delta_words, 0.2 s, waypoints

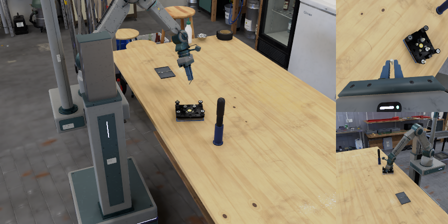R 111 881 1724, 25 91 -32, -41 -20 -89, 11. Base. Camera 1006, -1 54 84, 100 1 0

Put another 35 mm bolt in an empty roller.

R right 12 up 1 near 37 tipnear 1 cw 4 tipright 8 close 11
